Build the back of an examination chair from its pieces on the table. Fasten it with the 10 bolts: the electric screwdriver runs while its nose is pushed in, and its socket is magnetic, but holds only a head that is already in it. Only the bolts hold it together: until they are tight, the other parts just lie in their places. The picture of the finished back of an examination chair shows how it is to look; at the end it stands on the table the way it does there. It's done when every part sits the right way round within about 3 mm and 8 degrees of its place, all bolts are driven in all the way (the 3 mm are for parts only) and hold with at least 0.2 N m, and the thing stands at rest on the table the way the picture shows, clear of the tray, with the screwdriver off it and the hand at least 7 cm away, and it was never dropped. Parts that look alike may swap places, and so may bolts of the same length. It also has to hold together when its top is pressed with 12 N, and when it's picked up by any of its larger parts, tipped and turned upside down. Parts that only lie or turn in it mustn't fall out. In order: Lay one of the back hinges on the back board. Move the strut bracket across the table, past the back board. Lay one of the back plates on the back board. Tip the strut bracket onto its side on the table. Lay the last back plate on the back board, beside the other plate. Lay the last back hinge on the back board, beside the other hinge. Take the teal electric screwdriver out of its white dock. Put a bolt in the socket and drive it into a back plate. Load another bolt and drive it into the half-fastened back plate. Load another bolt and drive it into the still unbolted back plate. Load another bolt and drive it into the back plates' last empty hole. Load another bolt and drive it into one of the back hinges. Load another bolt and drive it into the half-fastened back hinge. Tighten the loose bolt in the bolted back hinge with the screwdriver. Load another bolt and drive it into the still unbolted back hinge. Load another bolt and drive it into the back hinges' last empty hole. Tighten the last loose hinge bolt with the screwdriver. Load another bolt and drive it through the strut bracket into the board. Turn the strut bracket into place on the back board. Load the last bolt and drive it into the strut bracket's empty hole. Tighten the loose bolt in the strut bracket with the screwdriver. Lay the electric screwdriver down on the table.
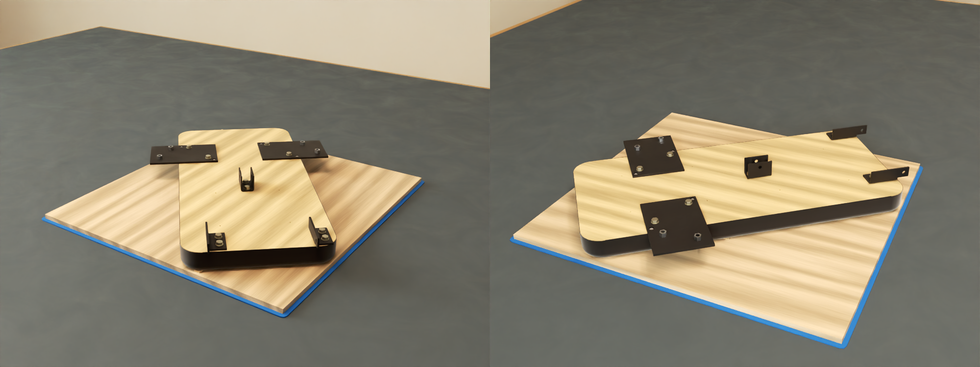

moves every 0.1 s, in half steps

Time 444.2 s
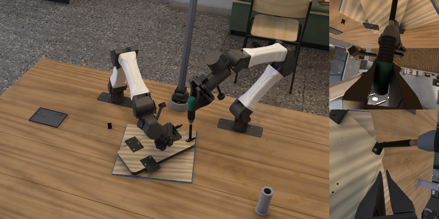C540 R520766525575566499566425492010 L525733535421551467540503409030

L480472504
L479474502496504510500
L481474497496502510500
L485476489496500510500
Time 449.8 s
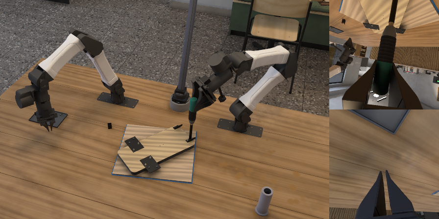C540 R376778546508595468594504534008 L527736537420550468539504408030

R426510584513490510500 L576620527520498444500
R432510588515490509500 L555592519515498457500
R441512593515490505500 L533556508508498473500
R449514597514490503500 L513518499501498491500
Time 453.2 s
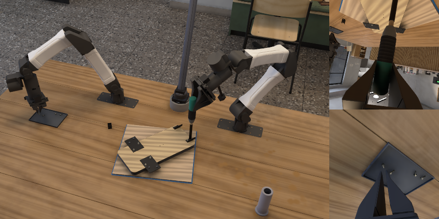C540 R355783581504599485587504549008 L526732536420549466540503408030

R504534505 L456396492491500525500
R502530506 L433402489491498530500
R500522506 L412408486489496532500
R502516506 L396408488490496534500
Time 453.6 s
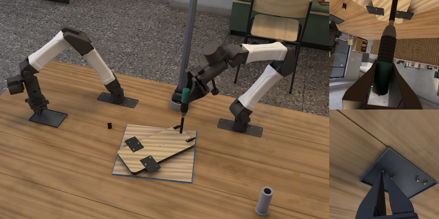C540 R355786581504599485587504549008 L517722535416542465540503408030

L387402492492498538500
L383398500493498542500
L384400506494498543500
L385404514496498543500
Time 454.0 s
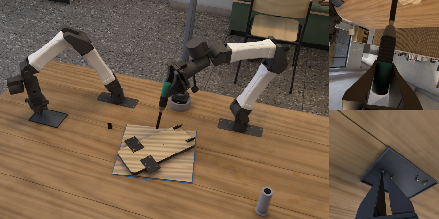C540 R355786581504599485587504549008 L497714535412530463540506409030

L387408520498498544500
L400414524500498541500
L417418523501498539500
L440424518501498534500
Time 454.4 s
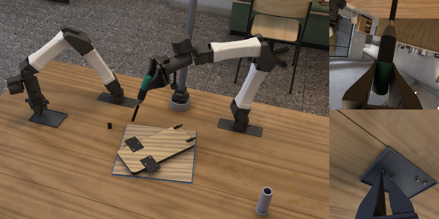C540 R355786581504599485587504549008 L479709540409519463539511409030

L463428509
L479432502500498526500
hold
hold
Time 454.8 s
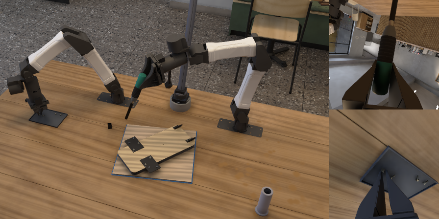C540 R355786581504599485587504549008 L475708541409516463539513409030

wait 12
R502516506504500498492
hold
hold
hold
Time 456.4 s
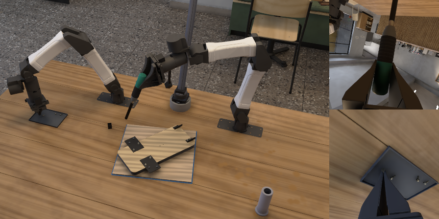C540 R355786581503599485587505549001 L475708541409516463539513409030

hold
hold
hold
hold
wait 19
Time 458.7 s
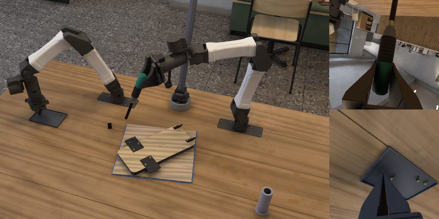C540 R355786581503599485587505549001 L475708541409516463539513409030

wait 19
R503506503
R503480497500502500500
R509458490496506502500 L489440500
R521452476493516499500 L489456500500498522500
R534458462490528496500 L486472497501498519500
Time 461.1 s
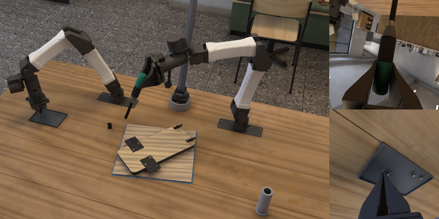C540 R358783580506599484589502545001 L475708541408516463539513409030

R548472444486542493500 L484484498
R565484431483552490500 L484486498
R587494428482558482500 L485480495
R599496431485560474500 L484472498
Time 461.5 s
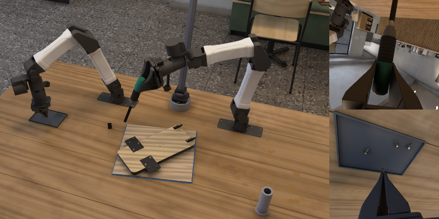C540 R370780568507596473599497512001 L474713541409517463539513409030

R602492432486560471500 L485464500
R602490432488560470500
R603486434489558468500 L490456496
R606484437491556463500
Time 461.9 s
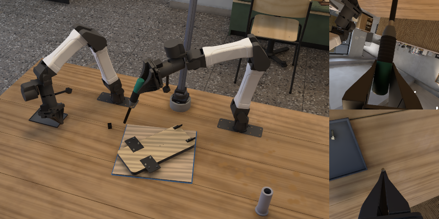C540 R390779555514592463593475472001 L473714541409517463540513409030

R610482442492554460500 L489456500
R610482447495552457500
R610478451499552455500
R606474457503550454500
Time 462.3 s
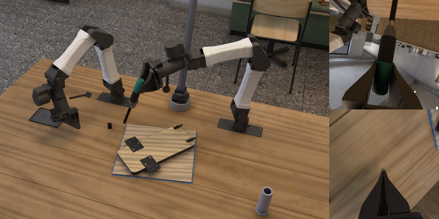C540 R411776545525585455565450442001 L473714541409517463539513409030

R603472462504548451500
R601472467507546449500
R601470472511544448500
R597468478515540446500
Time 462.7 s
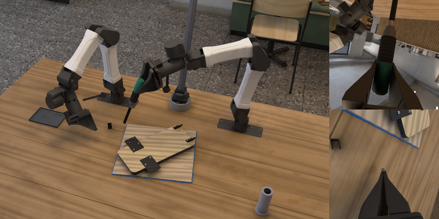C540 R431772539538578450523440423001 L473714541409517463539513409030

R593468484517540446500
R586468489520538444500
R582470495525534445500
R574472500526530448500
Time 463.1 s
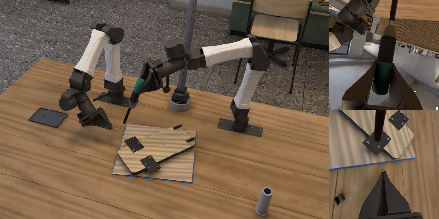C540 R448766536552569450479453414001 L473714541409517463539513409030

R562478505525524455500
R548482506520518464500
R530488505512510478500
R519492503504506488500
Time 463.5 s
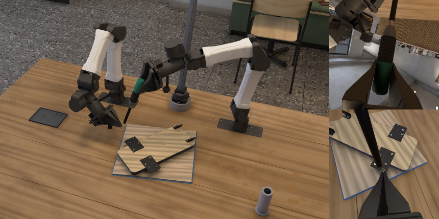C540 R458763537562563453458475413001 L473714541409517463539513409030

hold
hold
hold
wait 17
R505496502497496499500
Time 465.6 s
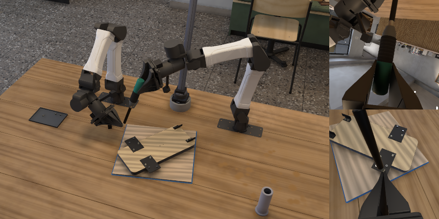C540 R458763537562562452457476413001 L473714541409517463539513409030

R510498503496494502500 L488456498499500518500
R510500504495492504500 L488458496
L487460499498500516500
L487460499
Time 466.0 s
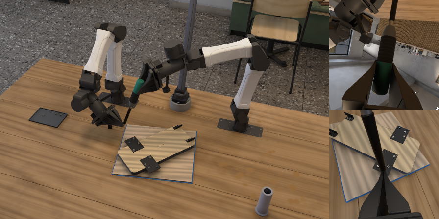C540 R459763538563562453460474412001 L473715541409518463539513409030

L488458496
R504496500497498499500 L488466498499500513500
R508486499494496496500 L489488500500500506500
R510480498491494493500 L491502499500500500500
L492504501
R511480500
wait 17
L491502499
R506482498493496494500 L491496499499500503500
R501486497494498496500 L488486498500500506500
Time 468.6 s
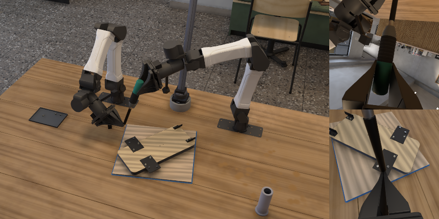C540 R459763538562562452460473412001 L472716541409518463539513409030

R499490498495500498500 L488478498499500509500
R499494498497500499500 L487472501498500512500
R499490498497498497500 L490480497499500509500
R501484497493498494500 L491492499500500504500
R505480496493498492500 L493504503500500500500
R509472494490496491500 L496516500500500496500
R513456495485494484500 L502554499501500482500
R517440495478490479500 L510590503502502469500
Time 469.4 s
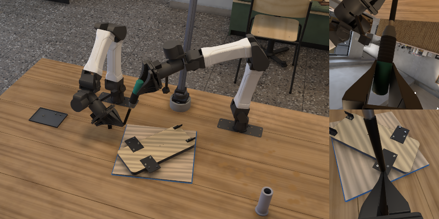C540 R459763538563562452460473412001 L472716541409519463539513409030

R521436494479486476500 L514592503500506468500
R520438492484482476500 L519586503498512468500
R520442490493474477500 L520586501494522470500
R521446489497466482500 L520586501492530469500
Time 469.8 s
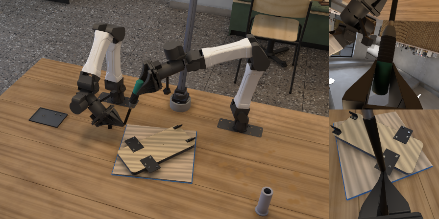C540 R460764538566563459466477409001 L472717542406518470532510406030

R523448488501462482500 L520586501490536470500
R522450491503462481500 L518584501490538470500
R523450493506462478500 L515588500491538467500
R526450496508466477500 L513590501493536466500
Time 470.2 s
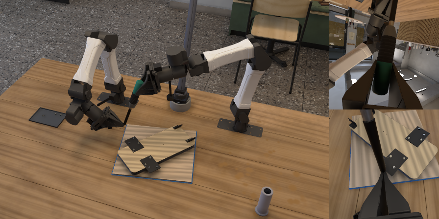C540 R460764538572567484491485401001 L473717542402517491509499400030

R526450496508476477500 L513592499496528465500
R524452496507486480500 L510586498500518468500
R514468498503492486500 L504544500500510483500
R506484500500496494500 L498496501498504501500
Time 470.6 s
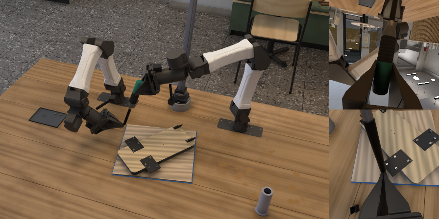C540 R460764537572569496505489401001 L473716542402517504495491401030

R507488501502498495500 L496486502499502503500
R507488501502500495500 L497486499499502503500
R507488501
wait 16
R507490501502500495514 L496480502498502505500
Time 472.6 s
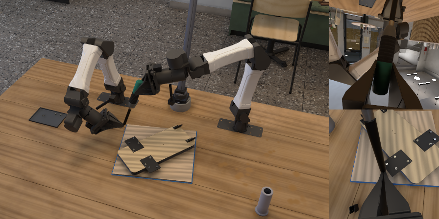C540 R460764537572569496506489401003 L473716542401517504494491401030

R503498501501500497509 L494462502496502512500
R496504502503498501500 L496442500494502517500
R491508499 L502424499494502522500
R487510499503500501500 L506410504493504525500
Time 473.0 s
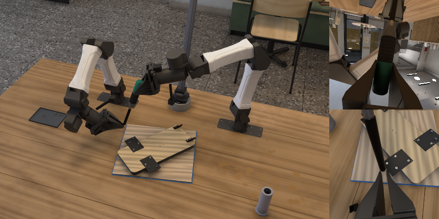C540 R459765538572570497507489401010 L473715542401516504494491401030

R482514499 L509404505
R482514499 L510400504
hold
R492506497
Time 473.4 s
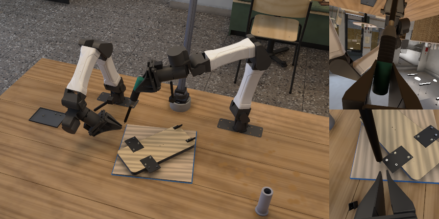C540 R457767538572570497506490401010 L474713542401516505494491401030

L504418500
hold
hold
hold
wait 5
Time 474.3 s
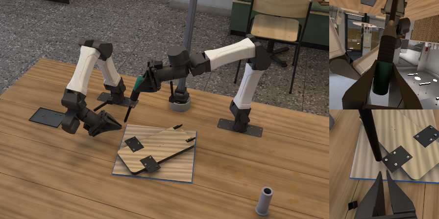C540 R457767537572570497506489401010 L474712542401516505494491401030

hold
R499504498499496503500 L506430504494500522500
R506506498493490503500 L510442509496498517500
R523504499483476505500 L526452515500496511500
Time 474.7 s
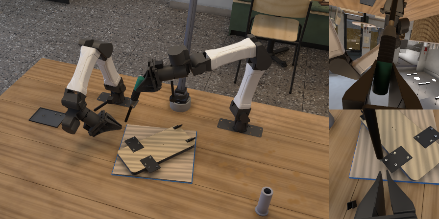C540 R458767537572570497509486401010 L475712543402517504495491401030

R546502503470458506500 L543460530503496507500
R567502510455440507500 L562470542505496502500
R577502514445426507500 L580482547507494497500
R583500518439420503500 L594490544509490494500
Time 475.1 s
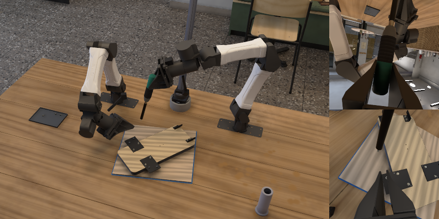C540 R472768540569572507548461421010 L488715550404527501498498400030

R586498519437418500500 L598498538509488494500
R588500525438416497500 L599502531507488495500
R587498527437416493500 L595504526505490496500
R577496529442424491500 L578502518504492498500
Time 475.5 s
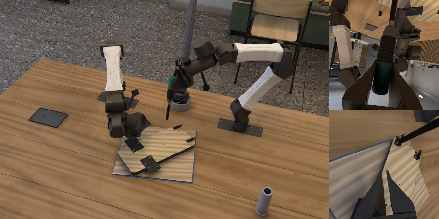C540 R489769546566573517575438477010 L508722557409540496505502400030

R564494526451434492500 L556496510503494501500
R548494517463452494500 L528490504501496508500
R528492506474472495500 L503482501500498515500
R513494501484486498500 L491482499499498518500
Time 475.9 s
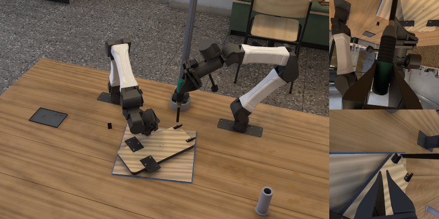C540 R497769551564574522574433510010 L515727558411545495507503400030

L487480499
L487476499
hold
L485464500
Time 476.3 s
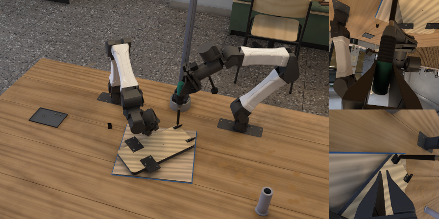C540 R498769551564574522574433511010 L515729558411545495507503400030

hold
hold
hold
hold
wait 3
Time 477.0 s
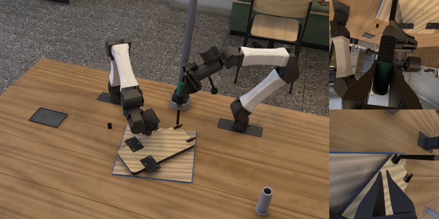C540 R498769551564574522574433511010 L515730558411545495507503400030

hold
hold
hold
hold
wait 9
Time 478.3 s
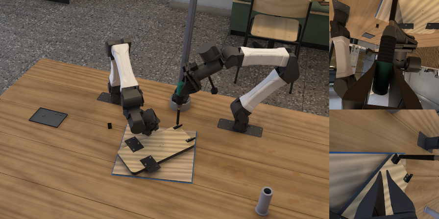C540 R498769551564574522574433511010 L515730558411545495507503400030

L484464498
L481468497499500513500
L480470499498500512500
L478472500500500511500
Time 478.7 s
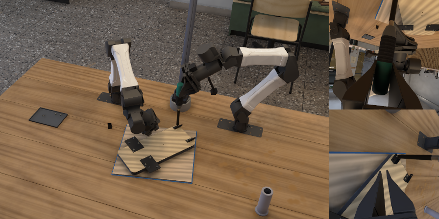C540 R498769551564574522574433511010 L514731558412546495507503400030

L480466499499500513500
L481464506499502513500
L483462500
L483460490500496515500
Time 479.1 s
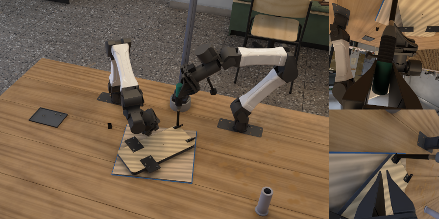C540 R498769551564574522574433511010 L513732558412548495507503400030

L484460487
hold
L483460500498500516500
L483460511498504516500
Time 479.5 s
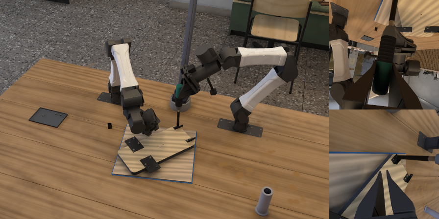C540 R498769551564574522574433511010 L513732557412548494508503400030

L483462511498504516500
hold
L483462496500500515500
L484464487500496515500
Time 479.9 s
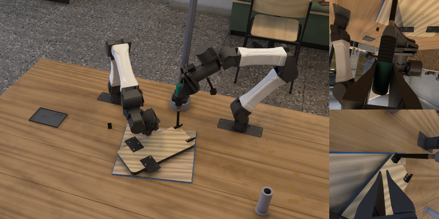C540 R498769551564574522574433511010 L513732558412548495507503400030

L483464485
L483464490497496514500
L482464499497500514500
L481464508499504513500
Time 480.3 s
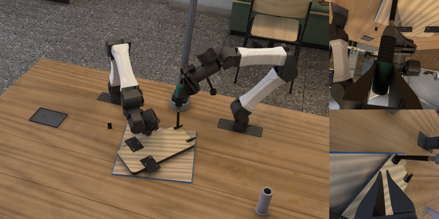C540 R498769551564574522574433511010 L513732557412548495508503400030

L480464510
hold
L483464500
L484464493499498513500
L484464493
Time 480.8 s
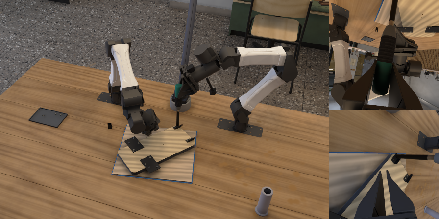C540 R498769551564574522574433511010 L513733557413548495508502400030

hold
hold
hold
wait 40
R497494493492498501504 L495486498500500506500
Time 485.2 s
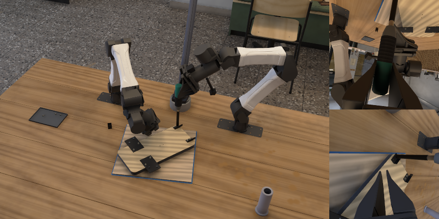C540 R498769551564574522574433511010 L513733557413548495508503400030

R492496490492500501500 L514530498501500487500
R479498485490502502500 L540576499502500467500
R456502477484504504500 L570618497502500445500
R433506467477506507500 L585640498501500435500
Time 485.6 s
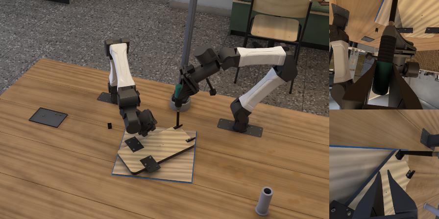C540 R492770548563576517575435513014 L513734558414550496507504400030

R414506464474508511500 L587640497500500435500
R401506463473508513500 L587634497
R394510461472508516500
R391512467473508519500 L585632498
